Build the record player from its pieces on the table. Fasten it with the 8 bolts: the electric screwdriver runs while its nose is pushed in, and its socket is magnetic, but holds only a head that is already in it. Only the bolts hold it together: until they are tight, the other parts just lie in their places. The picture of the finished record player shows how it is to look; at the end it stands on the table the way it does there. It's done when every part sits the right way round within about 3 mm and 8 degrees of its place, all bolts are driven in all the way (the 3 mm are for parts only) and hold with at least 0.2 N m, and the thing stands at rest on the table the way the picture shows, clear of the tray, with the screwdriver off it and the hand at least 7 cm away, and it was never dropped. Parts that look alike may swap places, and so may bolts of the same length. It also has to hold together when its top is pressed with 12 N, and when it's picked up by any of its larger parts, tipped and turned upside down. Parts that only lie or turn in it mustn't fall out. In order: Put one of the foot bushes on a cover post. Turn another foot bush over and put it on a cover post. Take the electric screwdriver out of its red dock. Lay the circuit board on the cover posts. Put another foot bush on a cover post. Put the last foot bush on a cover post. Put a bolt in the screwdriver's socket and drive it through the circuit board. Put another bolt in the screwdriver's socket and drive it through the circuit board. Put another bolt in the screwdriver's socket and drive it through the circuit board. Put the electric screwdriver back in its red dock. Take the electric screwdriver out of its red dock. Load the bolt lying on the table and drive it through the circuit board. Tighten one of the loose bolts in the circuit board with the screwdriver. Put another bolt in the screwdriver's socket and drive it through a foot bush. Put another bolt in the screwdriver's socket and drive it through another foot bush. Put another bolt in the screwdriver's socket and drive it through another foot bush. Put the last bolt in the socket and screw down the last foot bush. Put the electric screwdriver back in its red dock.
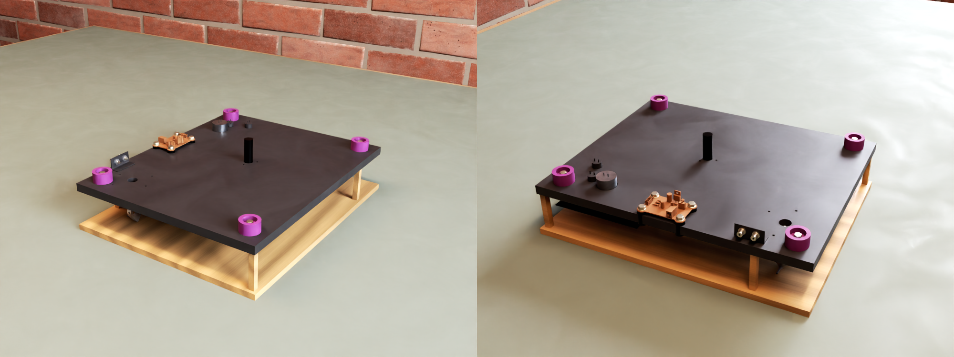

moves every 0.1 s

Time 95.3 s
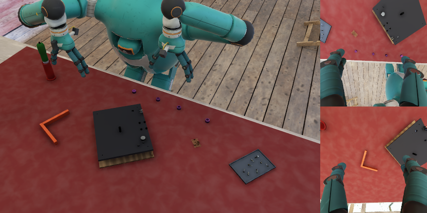C545 R414665467500600500589500455126t500425646i512574647m488574647e369639518 L509654446500600500411500545126t500575645i512426647m488426647e571630469

hold
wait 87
R502501501t500505500i500495500m500495500 L501502500t500495500i500505500m500505500
R508507505t500512500i500488500m500488500e498498502 L507512502t500488500i500512500m500512500
R516515510i500489500m500489500e497495504 L514523503t500488500i500512500m500512500
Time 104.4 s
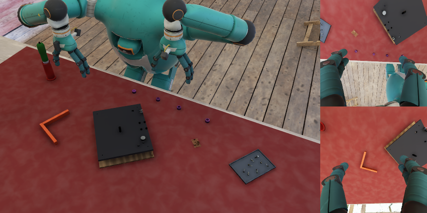C545 R416667468500600500589500455114t500433646i512565647m488565647e369639518 L511658446500600500411500545115t500567646i512435647m488435647e573631471

R525522516t500510499i500490499m500490499e497491505 L521533504t500490500i500511500m500511500e525505524
R531528519t500507499i500490499m500490499e499490503 L526539505t500493500i500511500m500511500
R533529521t500506500i500489500m500489500 L529542506t500495500i500511500m500511500e529498537
R533533521t500506500i500488500m500488500e506509493 L530545506t500495500i500511500m500511500
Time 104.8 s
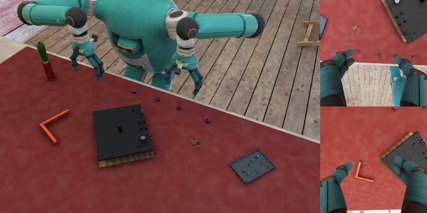C545 R430681477499600500589501455093t500442645i512553647m488553647e369637518 L523676449500600500411500545093t500558646i512448647m488448647e585631484

R532533520t500506500i500487497m500487497 L530544506t500494500i500511498m500511498
R533528520t500508500i500488493m500488493 L529541505t500492499i500511493m500511493
R532532521t500508500i500487486m500487486 L530543506t500492499i500512488m500512488
R531532521t500509498i500488487m500488487 L530542506t500491498i500512486m500512486
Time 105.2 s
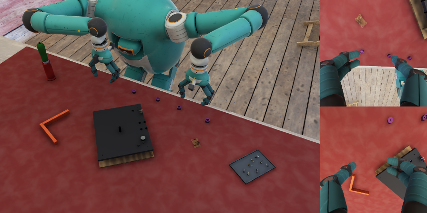C545 R444694486499600500589500455067t500451645i512535637m488535637e374642514 L536695451500600500411500545068t500549645i512464638m488464638e592631498

R532532520t500509494i500489491m500489491 L530542506t500491495i500511490m500511490
R534532520t500509491i500490497m500490497 L529543506t500491492i500511495m500511495e506498517
R534531521t500511488i500494499m500494499 L528544506t500490488i500510498m500510498
R533531521t500511489i500495499m500495499 L524543506t500489489i500505500m500505500
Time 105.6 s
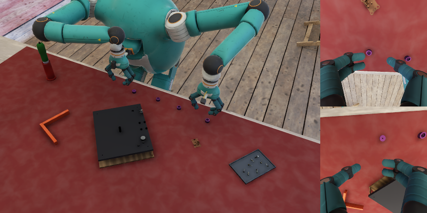C545 R459708495499600500589501455042t500465634i512525631m488525631e384649507 L549714454500600500411500545043t500536635i512476631m488476631e594629506

R530532521t500509493i500495500m500495500 L517536505t500490492i500505500m500505500
R527531520t500507497i500496500m500496500 L510527502t500493496
R520529514t500506499 L505518501t500494499
R513524507t500505500 L501509500t500495500i500501500m500501500
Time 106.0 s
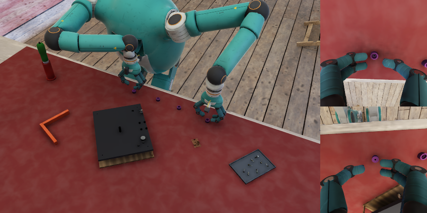C545 R469722502499600500589501455029t500474629i512520631m488520631e394657503 L553725455500600500411500545030t500526629i512480631m488480631e594629505

R506516503t500504500 L500503500t500495500
R501509501t500505499i500498499m500498499 L500501500t500495499i500502499m500502499
Rt500506498i500496498m500496498 Lt500494498i500504498m500504498
Rt500505498i500496498m500496498 Lt500495498i500504498m500504498
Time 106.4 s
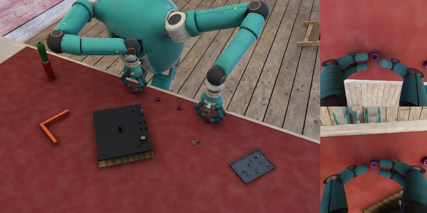C545 R470725503500600500589500455021t500480628i512518629m488518629e396660503 L553726455500600500411500545021t500520628i512482629m488482629e594629504

Rt500499501i500502501m500502501 Lt500501501i500498501m500498501
hold
hold
hold
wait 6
